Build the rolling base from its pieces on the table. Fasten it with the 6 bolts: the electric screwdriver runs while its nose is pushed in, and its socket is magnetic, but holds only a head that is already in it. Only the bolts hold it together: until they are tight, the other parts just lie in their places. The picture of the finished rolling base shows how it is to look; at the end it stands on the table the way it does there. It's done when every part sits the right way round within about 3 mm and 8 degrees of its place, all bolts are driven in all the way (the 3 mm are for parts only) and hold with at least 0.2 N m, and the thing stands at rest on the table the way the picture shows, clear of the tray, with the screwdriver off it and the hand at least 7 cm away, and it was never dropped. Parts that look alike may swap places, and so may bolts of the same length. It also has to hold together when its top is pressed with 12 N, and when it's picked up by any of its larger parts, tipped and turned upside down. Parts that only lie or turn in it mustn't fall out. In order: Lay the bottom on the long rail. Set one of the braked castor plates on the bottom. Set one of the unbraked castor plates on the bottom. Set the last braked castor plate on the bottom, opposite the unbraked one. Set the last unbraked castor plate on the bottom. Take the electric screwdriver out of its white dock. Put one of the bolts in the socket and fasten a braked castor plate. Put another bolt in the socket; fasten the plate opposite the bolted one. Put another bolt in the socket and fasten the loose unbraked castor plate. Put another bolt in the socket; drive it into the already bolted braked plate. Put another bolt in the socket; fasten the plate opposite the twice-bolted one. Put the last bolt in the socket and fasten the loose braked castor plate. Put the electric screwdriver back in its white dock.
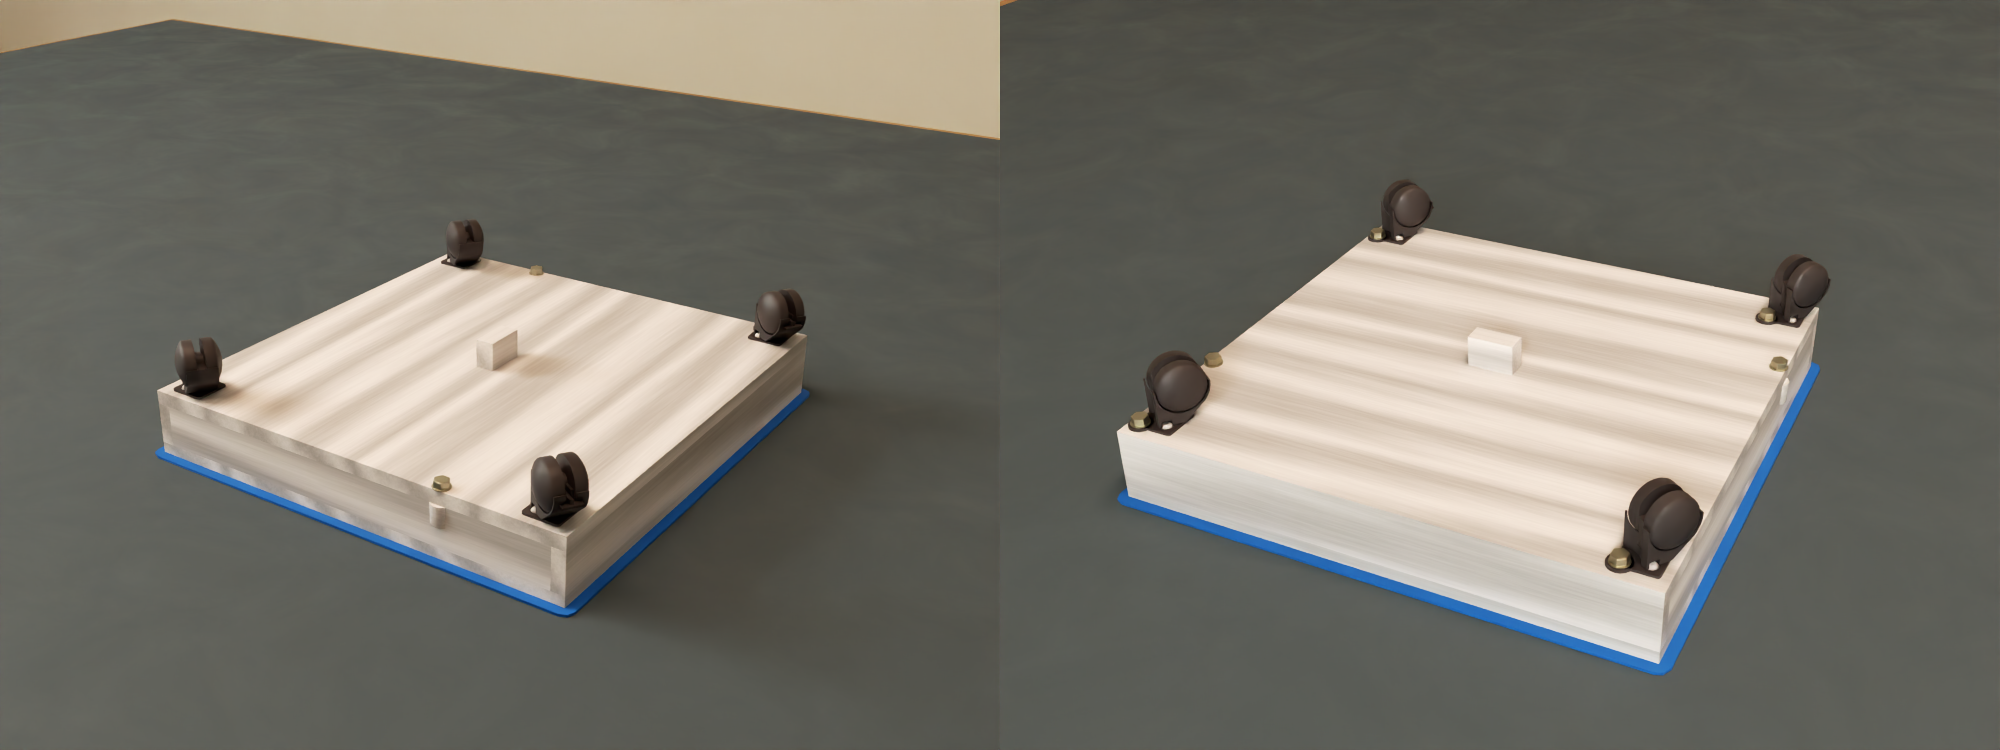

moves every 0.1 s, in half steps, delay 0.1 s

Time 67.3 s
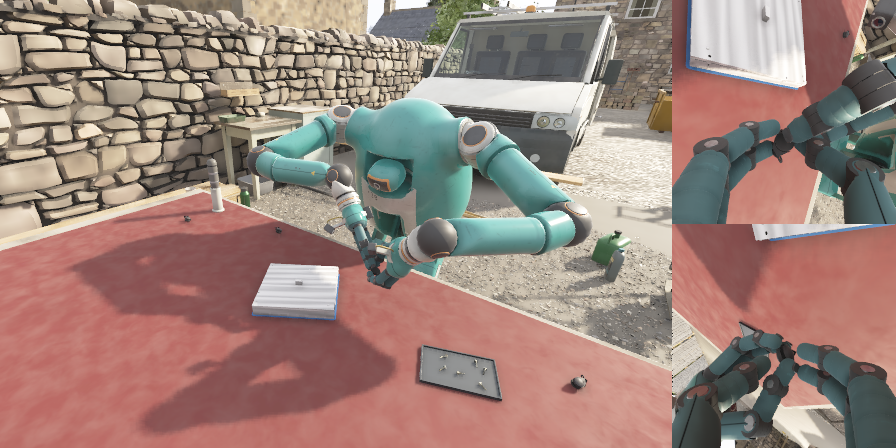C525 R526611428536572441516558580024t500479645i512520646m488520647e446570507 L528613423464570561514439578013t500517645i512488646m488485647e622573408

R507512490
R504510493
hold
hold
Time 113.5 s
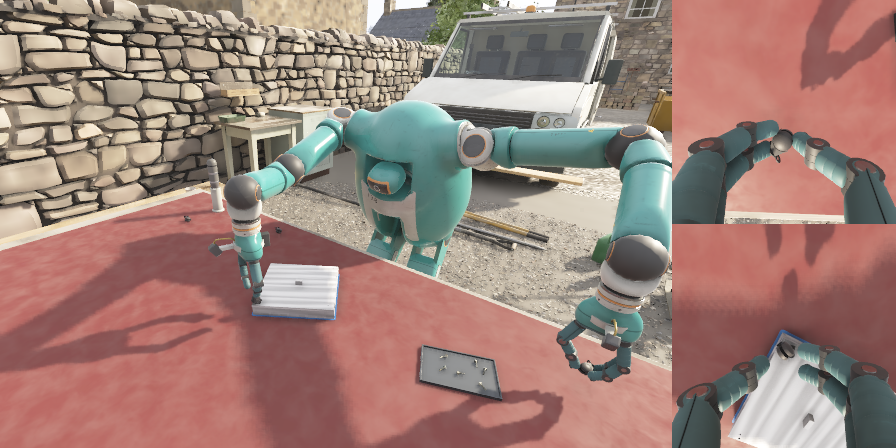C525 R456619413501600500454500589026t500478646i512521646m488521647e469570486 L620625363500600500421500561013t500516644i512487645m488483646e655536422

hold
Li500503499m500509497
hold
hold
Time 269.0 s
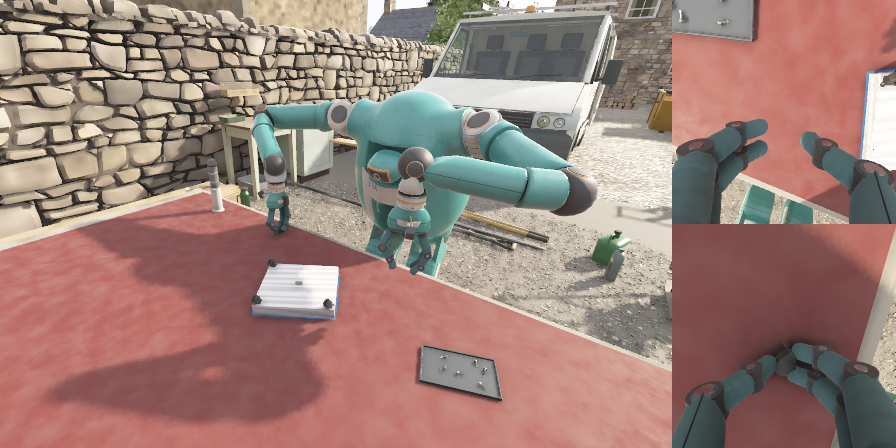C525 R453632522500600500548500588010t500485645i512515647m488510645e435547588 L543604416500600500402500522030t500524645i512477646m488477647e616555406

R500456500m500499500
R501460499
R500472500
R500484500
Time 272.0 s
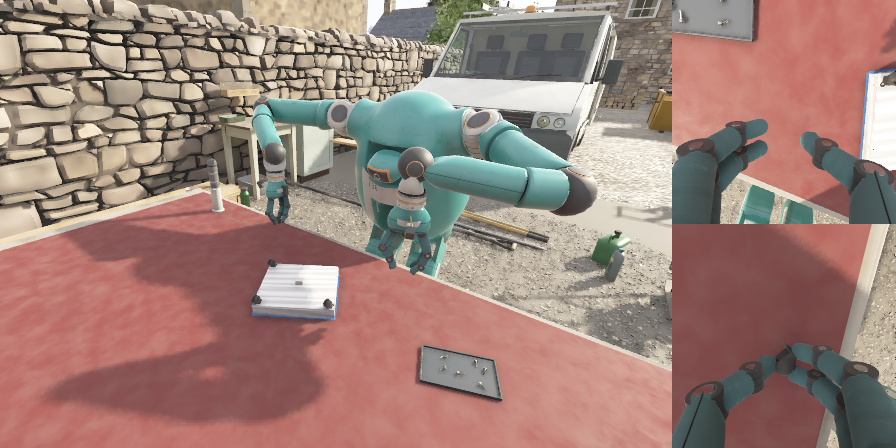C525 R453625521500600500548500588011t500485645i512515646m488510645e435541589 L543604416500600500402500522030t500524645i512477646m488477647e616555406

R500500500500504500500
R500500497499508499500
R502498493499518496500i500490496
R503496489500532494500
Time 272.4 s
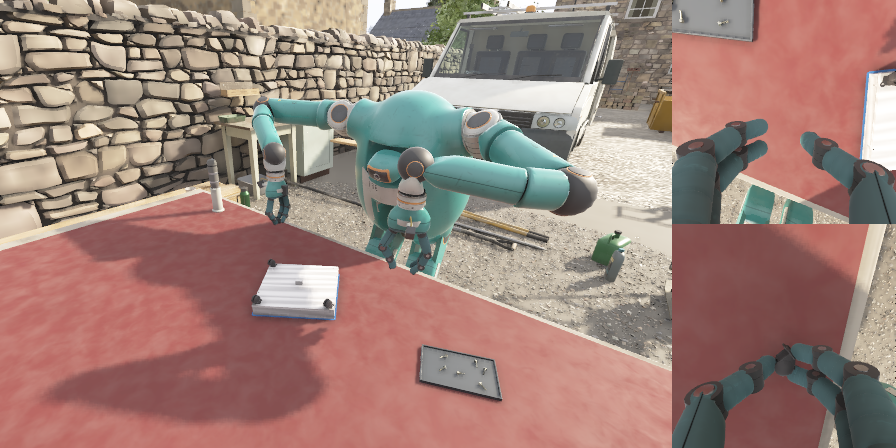C525 R453625521501600500552500585010t500484645i512514646m488510645e435541589 L543604416500600500402500522030t500524645i512477646m488477647e616555406

R503496483500546494500
R503496480499558493500
R505496479499564490500
R505496479503564489500
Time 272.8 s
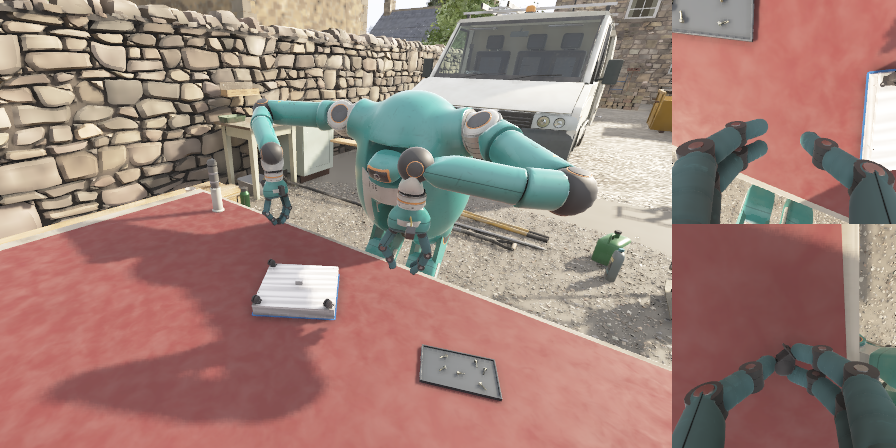C525 R454624517506600498579497561010t500484645i512514646m488510645e435543587 L543604416500600500402500522030t500524645i512477646m488477647e616555406

R503494477503566489500
R505494476503566489500
R505496479506566489500
R505494479507566487500
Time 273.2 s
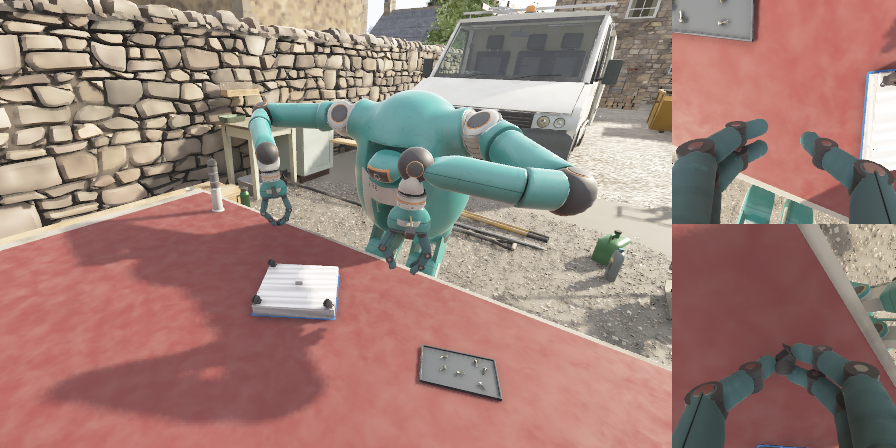C525 R456622512514599496599487509010t500484645i512514646m488510645e434546585 L543604416500600500402500522030t500524645i512477646m488477647e616555406

R503494477507566487500
R503494477509566489500
R503496477510566487500
R505496479512566486500
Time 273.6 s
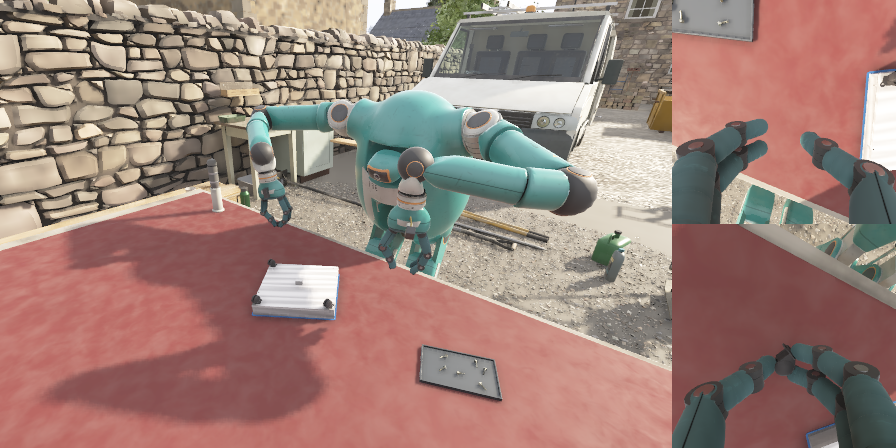C525 R457621507520598494592480466010t500484645i512514646m488510645e433549583 L543604416500600500402500522030t500524645i512477646m488477647e616555406

R505494479512566486500
R503494477513564485500
R503496477514564486500
R506496477517564486500
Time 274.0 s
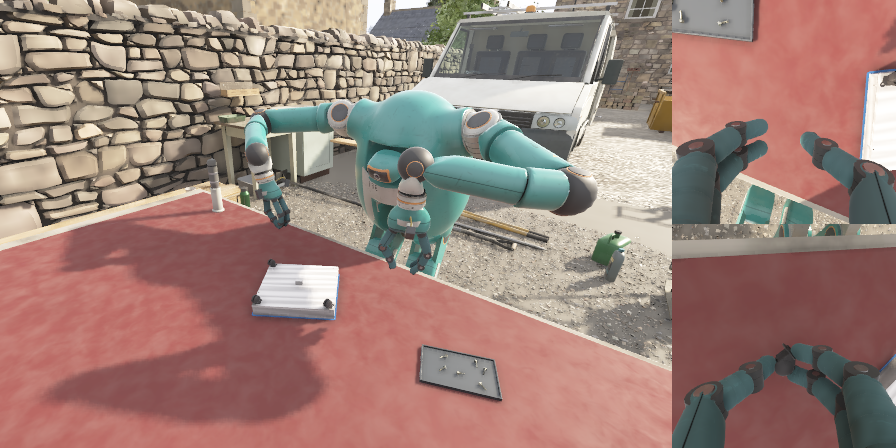C525 R457620502527596492562476425010t500484645i512514646m488510645e433552580 L543604416500600500402500522030t500524645i512477646m488477647e616555406

R506494477517564486500
R503494477519564485500
R505496479520564483500 L497500503
R505496479520562483500 L491500508501502501500
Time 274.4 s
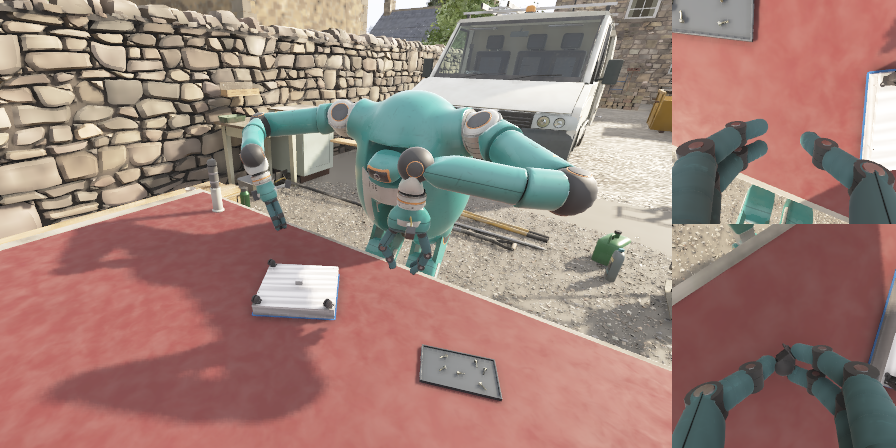C525 R459619497535593491512486402010t500484645i512514646m488510645e432555576 L543604417500600500402500522030t500524645i512477646m488477647e616555406

R506496477520562483500 L480500517503506506500
R505496479523562483500 L466498528503510511500
R505494479524560482500 L453498540503514517500i500501500m500501500
R503494477524560482500 L440498550502518520500
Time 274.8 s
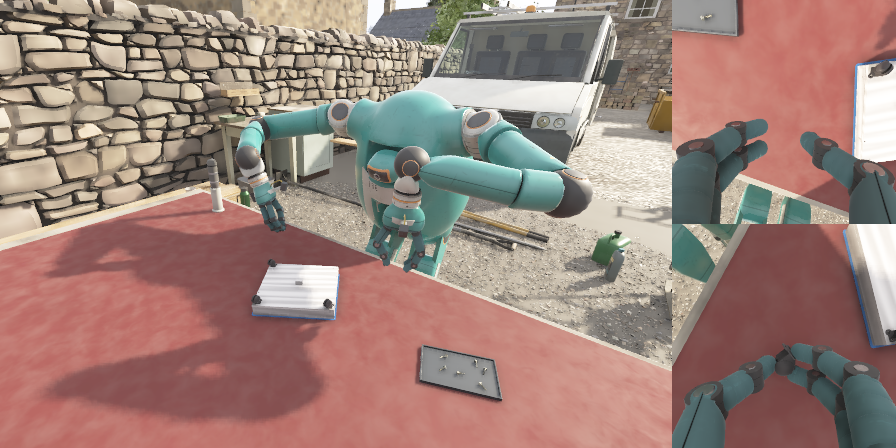C525 R460618493541591489471501404010t500484645i512514646m488510645e432557573 L537604421494600502404494527030t500524645i512477646m488477647e612557406

R503494477526560483500 L433496557504520521500t500498500m500502500
R505494479527558482500 L427496562504520524500t500499500m500501500
R503496477527558482500 L424498562502520526500t500498499i500501500m500502499
R505494476530558482500e496500482 L425498561501522527500t500499500m500500499
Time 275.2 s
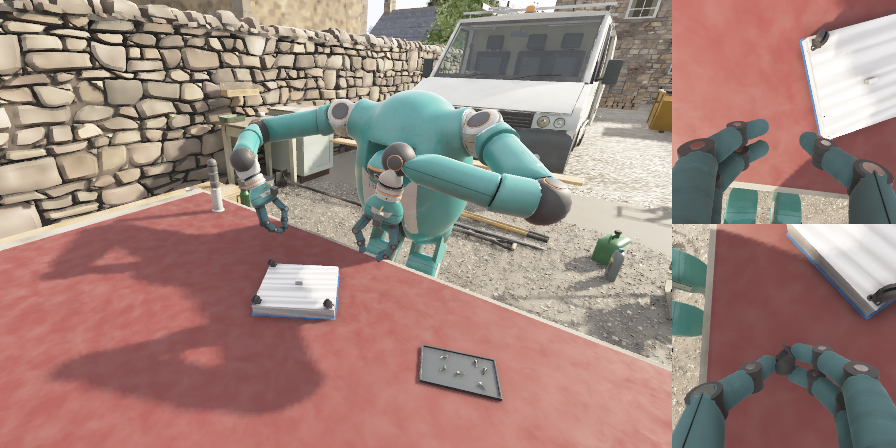C525 R461617488547587487435525429010t500484645i512514646m488510645e432559570 L522603434478597506411478541028t500523645i512478646m488478647e602562406

R506494477530558482500 L425498558501522527500m500499500
R506494477531558481500 L425498561501520527500m500499500
R505496479533556479500 L424496562498520527500t500499500i500501500m500501500
R505496479533554479500 L425498561498518527500t500495498i500504499m500504499
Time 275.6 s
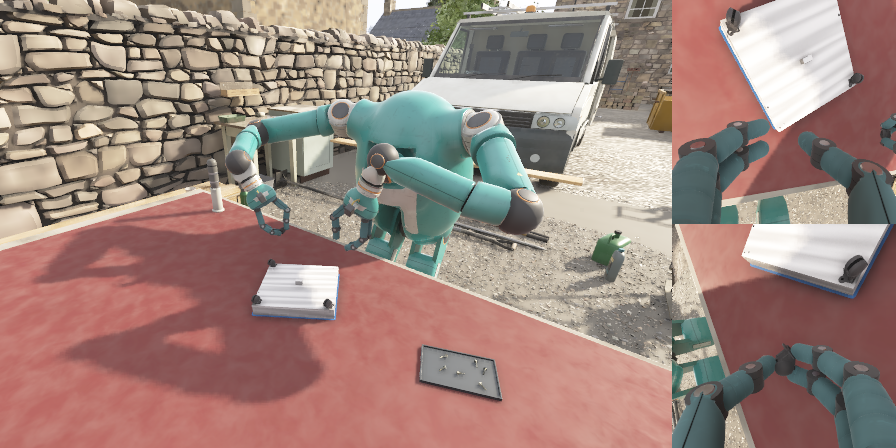C525 R462615482554583485417550476010t500484645i512514646m488510645e431559565 L503603449459591511427460555026t500522645i512479646m488478646e591569409

R505494479534554481500 L425498561497518528500t500491497i500507498m500507498
R505496479536554479500 L425498561497518528500t500501500i500500501m500500501
R503496477536554479500 L425500561495518527500t500503502i500498501
R503496477539552479500 L427500560495518527500t500505502
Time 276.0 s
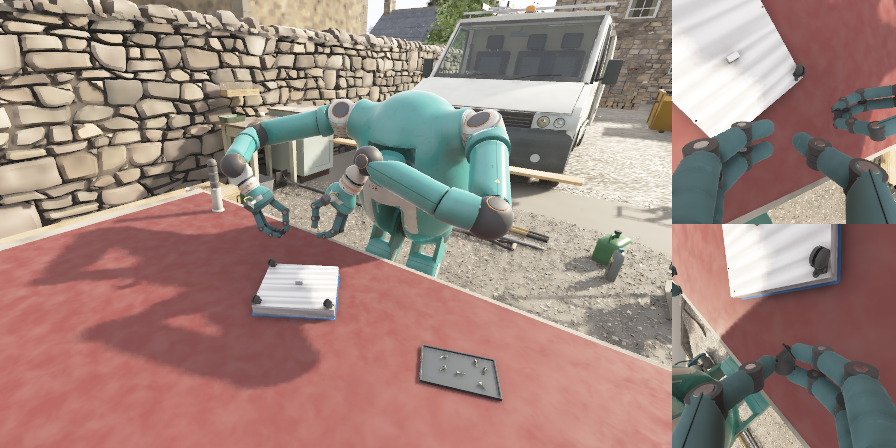C525 R463614478560578483424562518010t500484645i512514646m488510645e431560562 L488602460446582515442450564018t500518644i512482646m488482646e580574414

R505496479537548481500 L434504553495514524500m500499500
R503496483531540484500 L447514537497508517500
R504496487523530486500 L460522522497504508500
R503498492514520492500 L476520509
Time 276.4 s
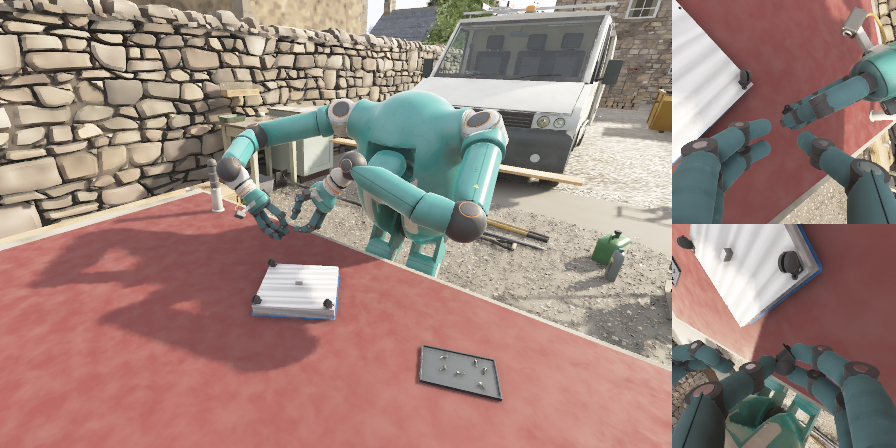C525 R464613474564574482444561556010t500484645i512514646m488510645e431561558 L474604471436574518456445571024t500521645i512480646m488480646e572579420

R501500496507512496500 L487514504
R500500497504504499500
hold
R500498500500500500500
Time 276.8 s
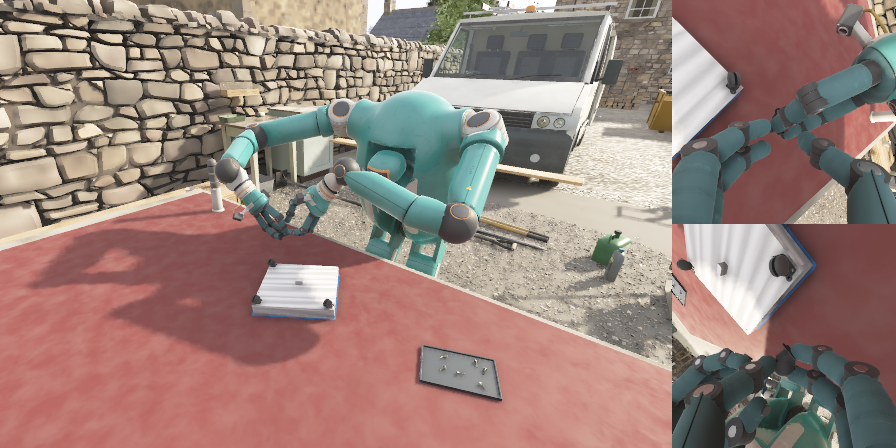C525 R464613473565573482451560563010t500484645i512514646m488510645e431561558 L472606472435574518456445571024t500521645i512480646m488480646e571580421

hold
hold
hold
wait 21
Rm500499499 L499504501500500506500
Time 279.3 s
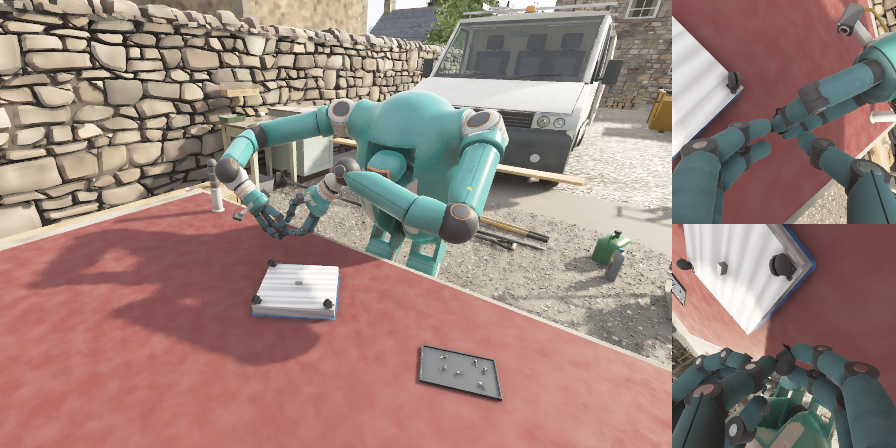C525 R464613473565573482451560563010t500484645i512514646m488510645e431561558 L472606471435574518456445571024t500521645i512480646m488480646e571580421

L496512501498502513500
L493516501498502513500
Ri500490497 L489516503500502508500
L486516505
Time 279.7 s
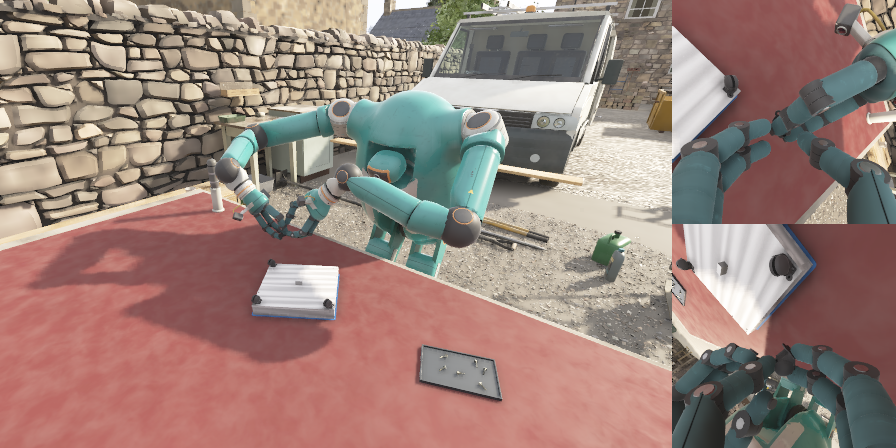C525 R464613473565573482451560563010t500484645i512514646m488510645e431561558 L471609472430569518461442572024t500521645i512480646m488480646e573583422

L486516505
Rt500507498 L486514505i500501500
Ri500489496 L487512504
L492508500
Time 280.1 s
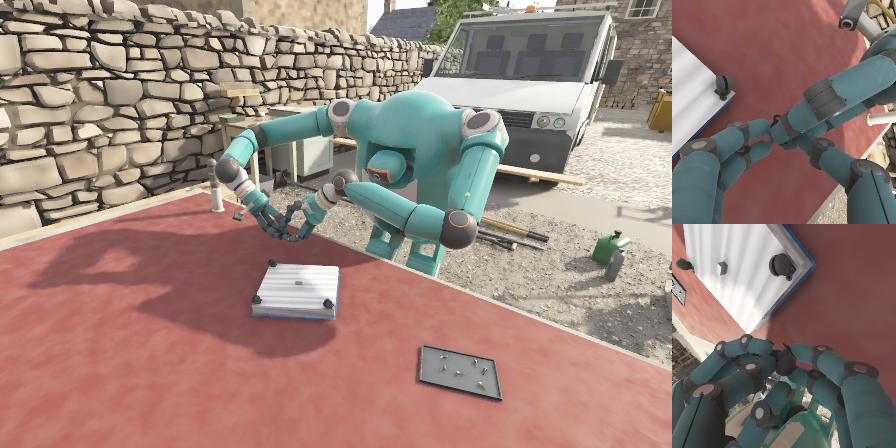C525 R464613473565573482451560563010t500484645i512514646m488510645e431561558 L467612473430569519462442572024t500521645i512480646m488480646e572585424

Rm500499500
Ri500490496
L500500500
hold
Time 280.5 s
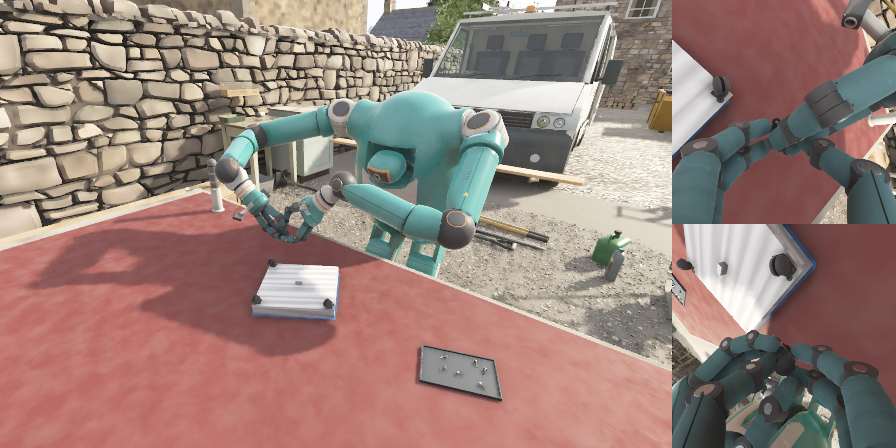C525 R464613473565573482451560563010t500484645i512514646m488510645e431561558 L467613473430569519462442572024t500521645i512480646m488480646e571585424

Lt500495500i500505500m500504500
hold
Lm500504500
Lt500495500i500505500m500505500
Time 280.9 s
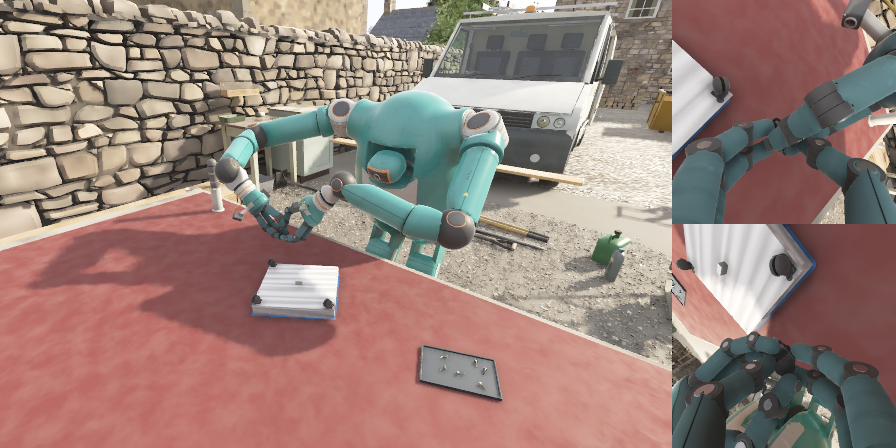C525 R464613473565573482451560563010t500484645i512514646m488510645e431561558 L467612473430569519462442572016t500517646i512484647m488484646e571585424

Lt500495500i500505500
Lt500495500i500505500m500505500
Lt500494500i500501500m500499500
Lt500497498i500502499m500502499
Lt500494497i500504498m500505498
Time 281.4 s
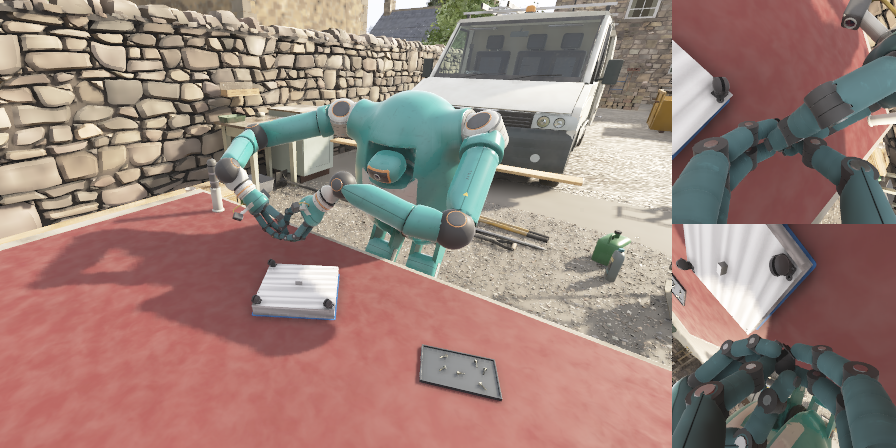C525 R464613473565573482451560563010t500484645i512514646m488510645e431561558 L467612473430569519462442572011t500514647i512486647m488485647e571585424

R500500500 L500502500t500492496i500507497m500508497
hold
hold
Li500504499
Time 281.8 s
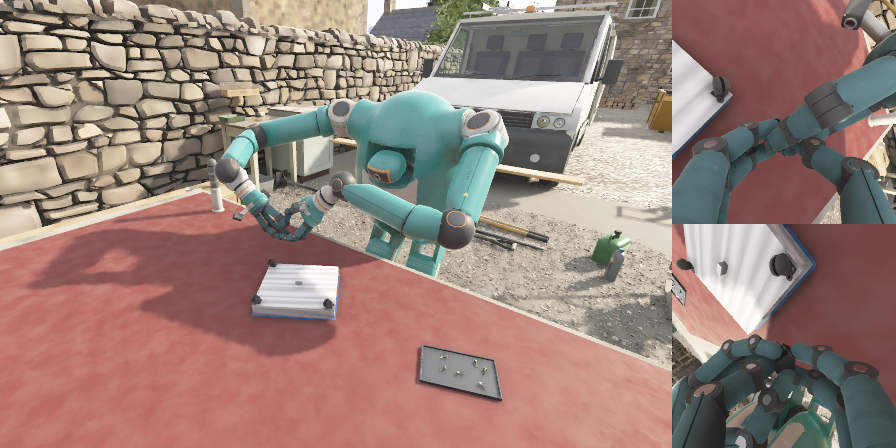C525 R464613473565573482451560563010t500484645i512514646m488510645e431561558 L467613473430569519462442572009t500514645i512488646m488486646e571585424

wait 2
Rt500506498i500492497
Rt500502499i500497499m500499500
Rt500499500i500501500m500501500
Rt500498500i500502500m500502500
Rt500497500i500503500m500504500
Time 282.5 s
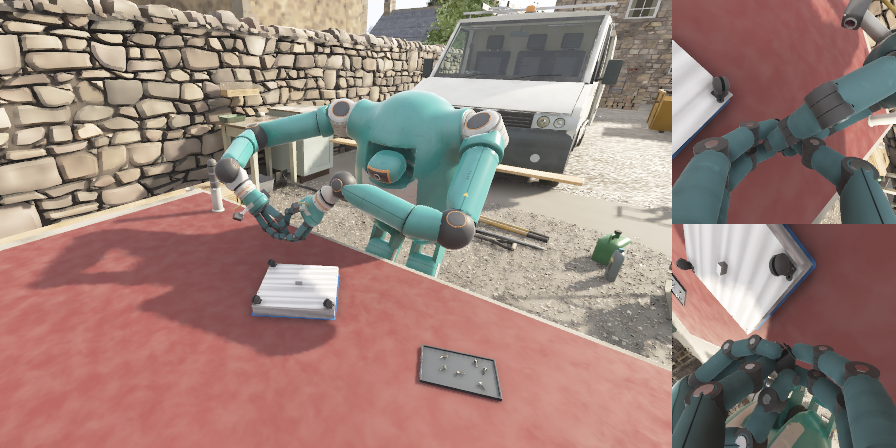C525 R464613473565573482451560563013t500483645i512516646m488511646e431561558 L467613473430569519462442572009t500513645i512488646m488486646e571585424

Rt500495500i500504500m500505500
Rt500494500i500505500m500509500
Rt500494500i500503500
Rt500495500m500505501
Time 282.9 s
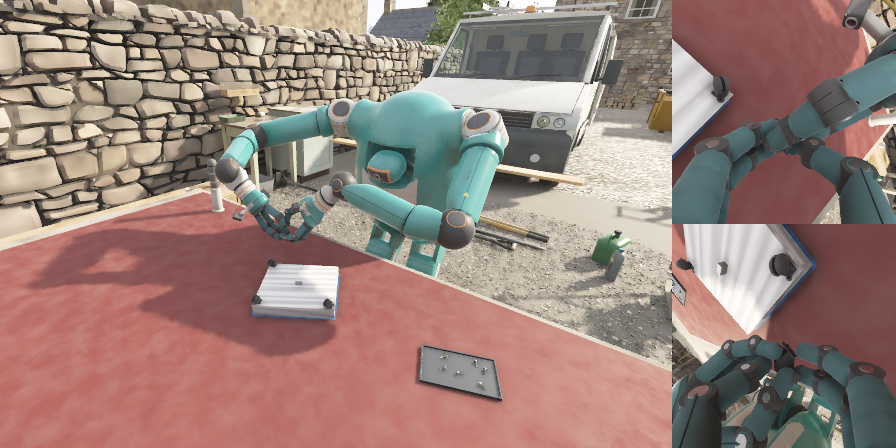C525 R464613473565573482451560563025t500477645i512521646m488519646e431561558 L467613473430569519462442572008t500513645i512490646m488486646e571585424

Li500502499m500508497
R500500500
R493494501
R486484503t500499501e497484503
R477474505t500502500 Li500501500
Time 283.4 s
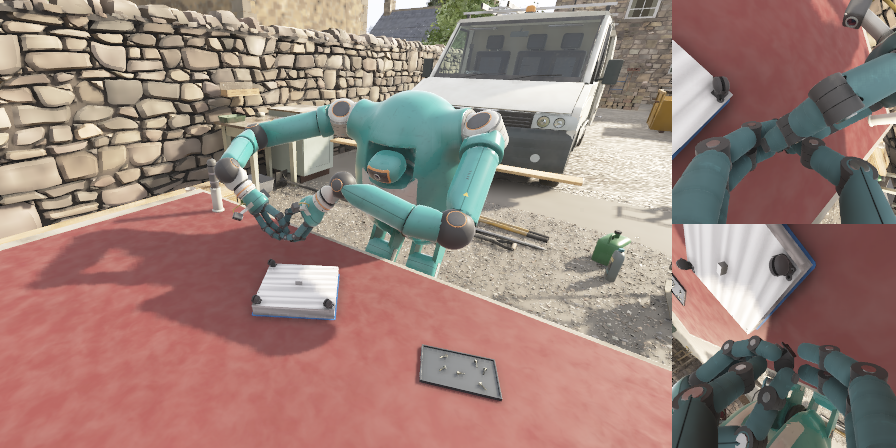C525 R463612474565573482451560563028t500475645i512521646m488521647e431559558 L467613473430569519462442572007t500513645i512491645m488486646e571585424

R473468509
R474472508t500503500
R483480505
R491490503
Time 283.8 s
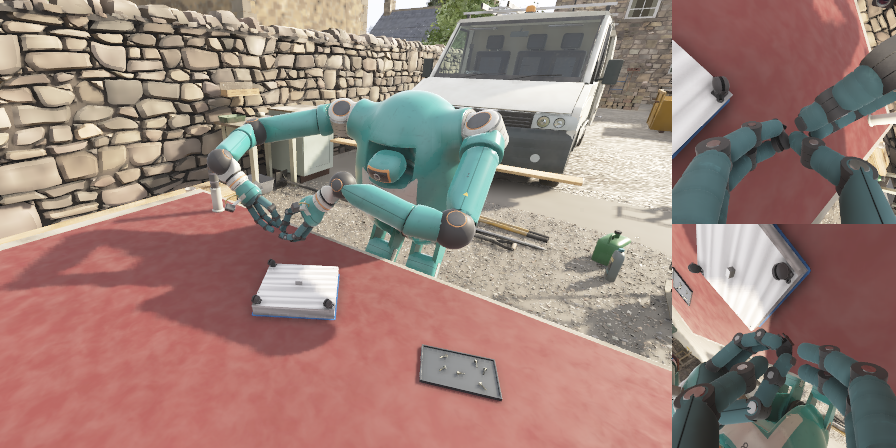C525 R458606475565573482451560563026t500477645i512521646m488521647e430556559 L467613473430569519462442572007t500513645i512491646m488486646e571585425

hold
hold
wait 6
Li500500499
Li500500499
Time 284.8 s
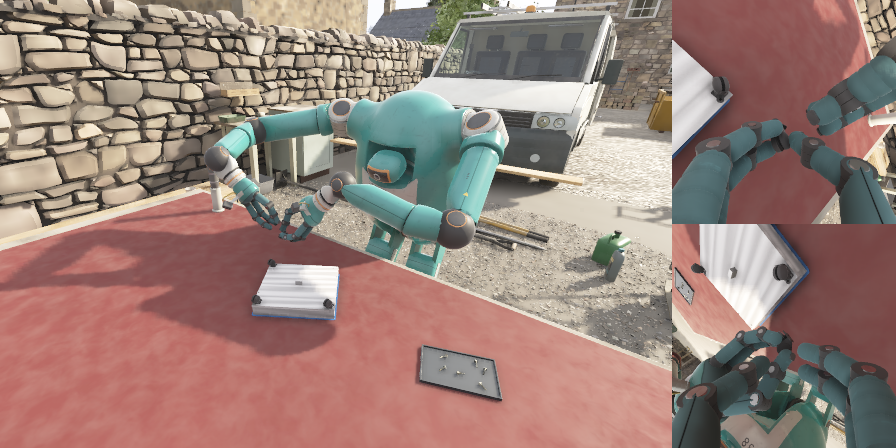C525 R457605475565573482451560563026t500478646i512521646m488521647e430556559 L467613473430569519462442572007t500513645i512491645m488486646e571585425

Li500499500
hold
Li500500501m500509497
hold
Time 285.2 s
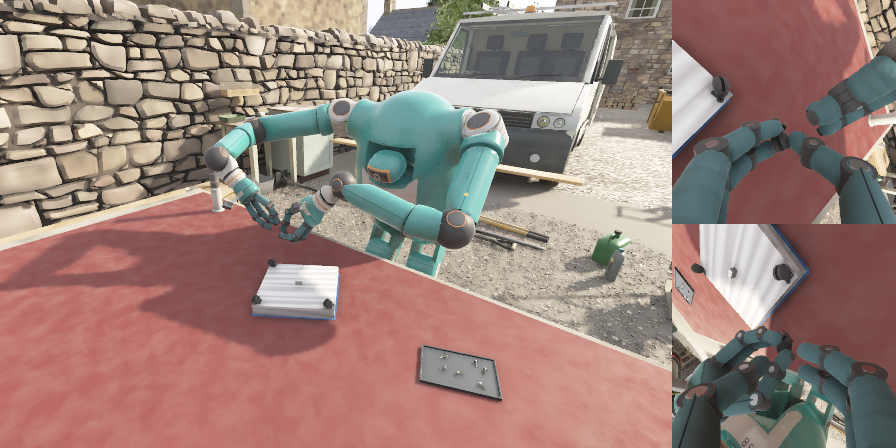C525 R457605475565573482451560563026t500478646i512521646m488521647e430556559 L467613473430569518462442572008t500512645i512490646m488485646e571585425

Li500501500
hold
hold
hold
hold
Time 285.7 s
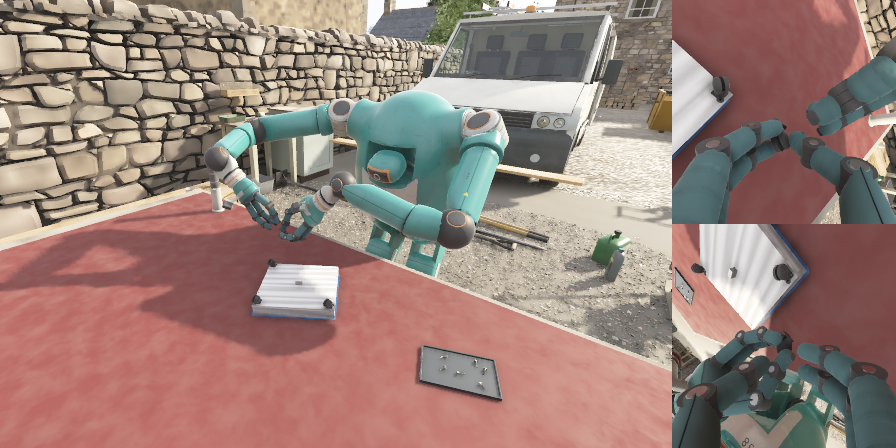C525 R457605475565573482451560563026t500478646i512521646m488521647e430556559 L467613473430569519462442572007t500513645i512490646m488485646e571585425

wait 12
Li500499500
hold
hold
hold
hold
hold
hold
hold
Lm500510496
hold
hold
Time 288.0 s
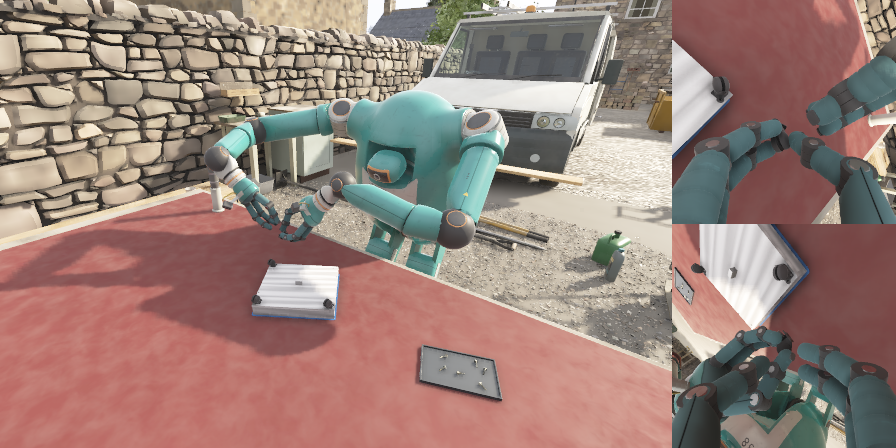C525 R457605475565573482451560563026t500478646i512521646m488521647e430556559 L467613473430569519462442572008t500513645i512490646m488486646e571585425

hold
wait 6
R499500501 L501500499500498500500
R493498507500500503500 L503500497504494499500
R486494517499498504500t500499500i500501500m500501500 L506500497509488494500
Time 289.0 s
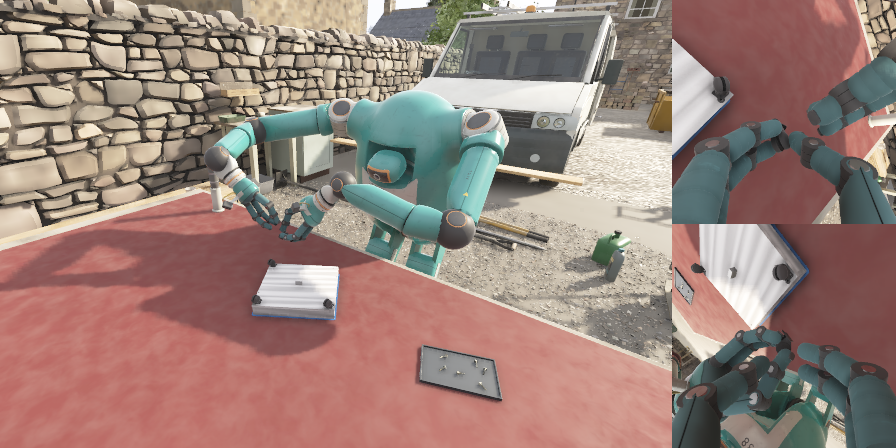C525 R456605476564574482450559563026t500478646i512521646m488521647e430555560 L467613472430569518459441569007t500513645i512490646m488486646e572585425

R475488532498496507500 L511500495516480488500
R465484547500494511500t500498500i500502500m500502500 L517500492523470483500
R452480563498494516500t500498500i500502500m500502500 L521502488529460478500
R446476574500492517500t500497500i500503500m500503500 L526504486532454475500
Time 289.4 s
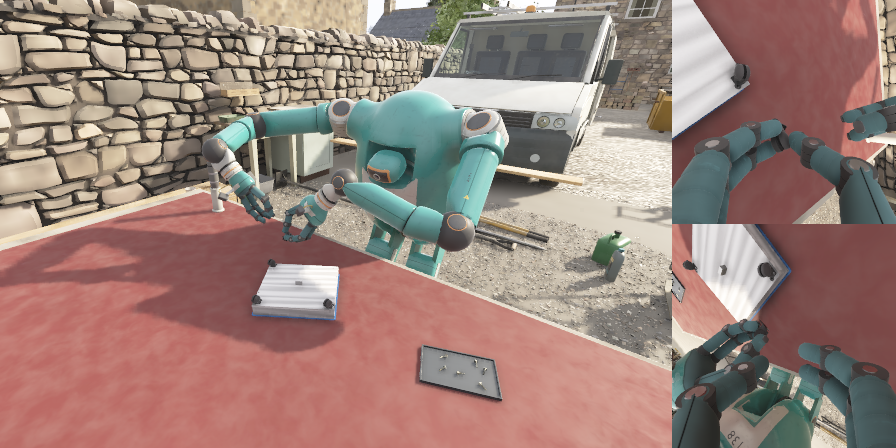C525 R449602486559579483443556561029t500476646i512522646m488522647e430549568 L471613470435575515439437549007t500513645i512490646m488486646e572588427

R443476577500490517500t500498500 L527502485532450475500
R441476577498490518500t500497500i500503500m500503500 L527504482530448476500
R442476578498490518500 L527504485530446476500
R442474578501490518500t500498500i500503500m500503500 L527502485529446478500
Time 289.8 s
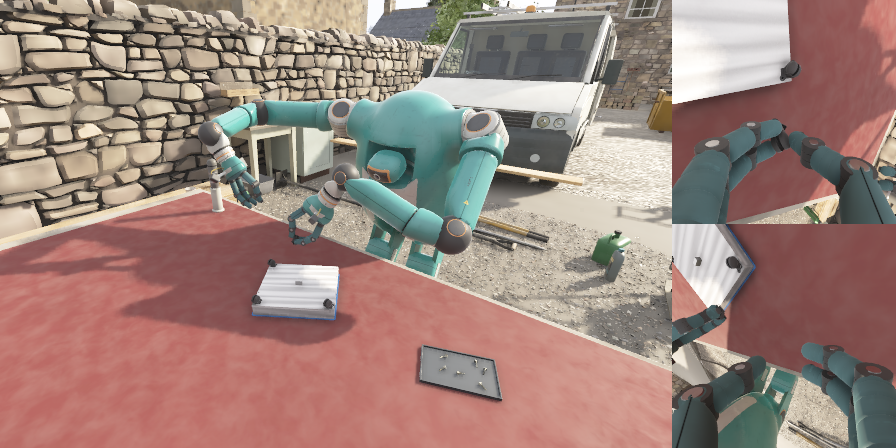C525 R436597503549586486432548556035t500473646i512525647m488525647e432539581 L477614467444582510418444506007t500513645i512490646m488486646e572592430

R441474577501490518500i500502500 L527502485526444478500
R441474577501490518500t500498500i500502500m500502500 L527502485524442479500
R441474577501490518500 L527504485524442479500
R441474577501490518500t500497500i500502500m500502500 L527504485522442479500e494498503
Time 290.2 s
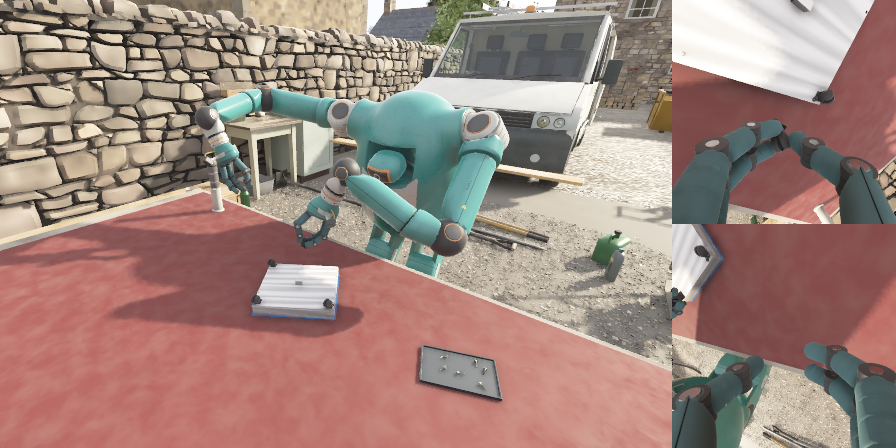C525 R423591520537592489422537551039t500471646i512527647m488527647e437528590 L483615464455589505417460461007t500513645i512490646m488486646e571596434

R441476577503490517500i500502500 L526504483520440481500e495476480
R441476577503490517500t500497500i500503500m500503500 L526504483519438482500e496462467
R442478578503490517500 L527504482516438482500e495458466
R442476578502490520500t500498500i500503500m500503500 L527502482514438483500e495456466
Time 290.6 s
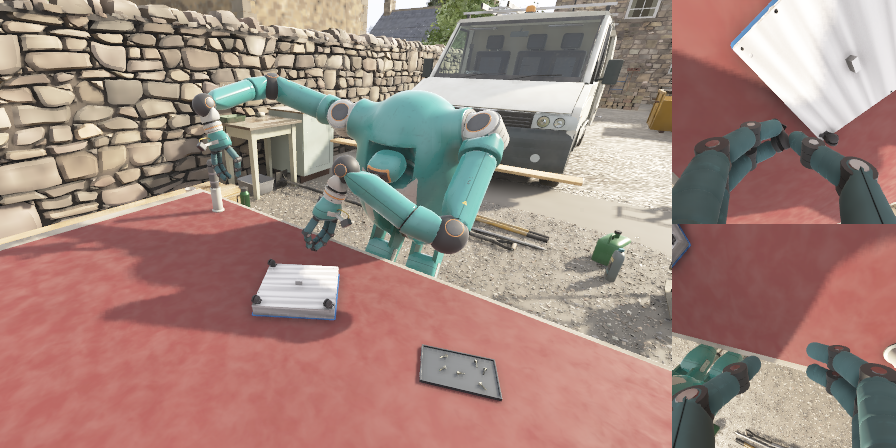C525 R410586537526596493415526545044t500469646i512530647m488530647e443517596 L489615460466594499440478423007t500513645i512490646m488486646e571589428

R442476578504490518500 L527504485513436485500e495456469
R441474577503490517500t500497500i500503500m500503500 L527502485512436486500e493454470
R439474575503490517500t500498500i500502500 L526502483509436486500e496458476
R442476575504488518500t500497500i500503500m500503500 L526504483507436487500e496462482
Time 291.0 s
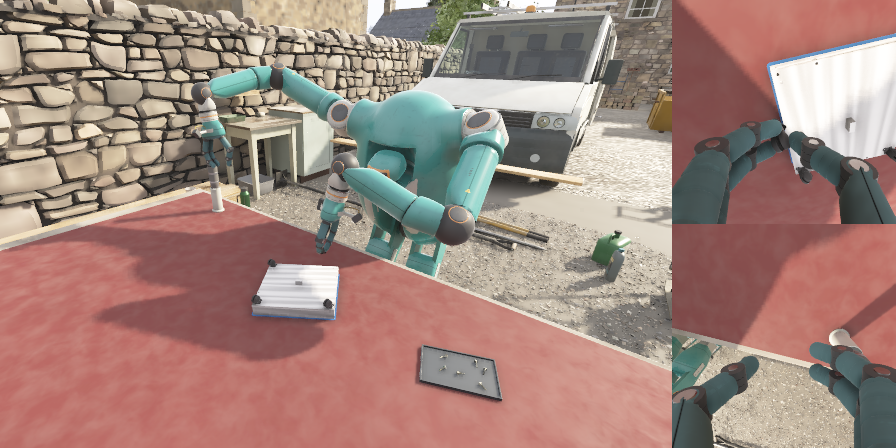C525 R396581553513599496409514538049t500466646i512533647m488532647e448510599 L495616456478597494481489402007t500513645i512490646m488486646e570580422

R442476575504488518500i500502500 L526504483506436489500e496458479
R446482571505490517500t500498500i500502500 L527506485506438489500e495460480
R459492556504494513500 L524506485502442490500
R474502536503496509500 L520510486500452492500
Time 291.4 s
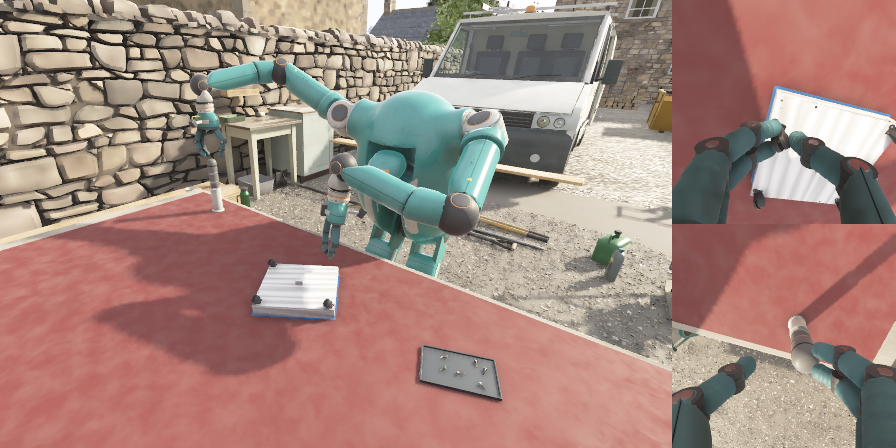C525 R385577568502600499405502532053t500464646i512534647m488534647e451507600 L501617452490599489526492404007t500513645i512490646m488486646e569573419

R488504517 L513520493501470496500
L506526497500484497500
L501526499
L500520500500498500500
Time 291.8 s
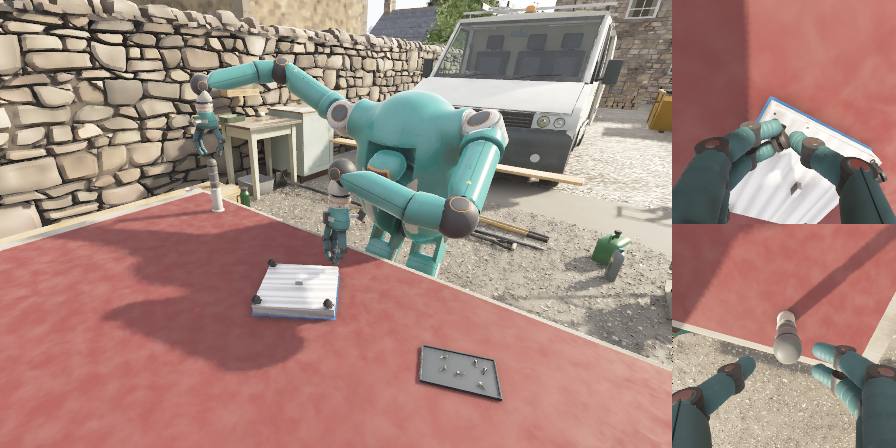C525 R384577570500600500405500531053t500464646i512535647m488534647e451507600 L503622451494599488540491409007t500513645i512490646m488486646e570576420

L500510500
hold
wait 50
L500502500499502501500
L500504500500502503500
